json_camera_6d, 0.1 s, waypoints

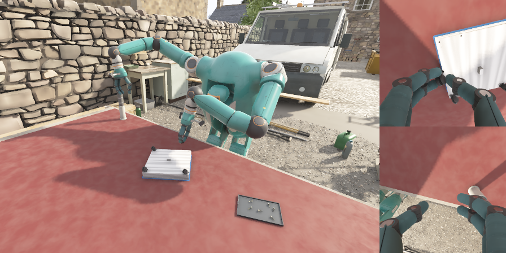R -414 -222 1216, 15 91 38, -90 -3 43, 47, tips 0 -33 146, 12 32 147, -12 32 147. L -41 63 943, -27 89 37, -30 28 -91, 8, tips 0 13 145, 12 -10 146, -12 -14 146. Base. Camera 1312, 2 -90 -43
{"right": {"position": [-0.414, -0.222, 1.216], "rotation": [-0.402, 0.404, -0.822, -0.904, -0.032, 0.426], "gripper": 0.047, "thumb": [0.000, -0.033, 0.146], "index": [0.012, 0.032, 0.147], "middle": [-0.012, 0.032, 0.147]}, "left": {"position": [-0.041, 0.063, 0.943], "rotation": [0.916, 0.355, -0.187, -0.296, 0.284, -0.912], "gripper": 0.008, "thumb": [0.000, 0.013, 0.145], "index": [0.012, -0.010, 0.146], "middle": [-0.012, -0.014, 0.146]}, "base": [0.000, 0.000, 0.000]}

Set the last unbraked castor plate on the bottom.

{"right": {"position": [-0.460, -0.259, 1.258], "rotation": [-0.379, 0.401, -0.834, -0.920, -0.063, 0.388], "gripper": 0.053, "thumb": [0.000, -0.035, 0.146], "index": [0.012, 0.035, 0.147], "middle": [-0.012, 0.035, 0.147]}, "left": {"position": [-0.022, 0.073, 0.935], "rotation": [0.982, 0.127, 0.141, 0.088, 0.354, -0.931], "gripper": 0.000, "thumb": [0.000, 0.006, 0.143], "index": [0.012, -0.011, 0.146], "middle": [-0.012, -0.005, 0.143]}, "base": [-0.001, 0.000, 0.000]}
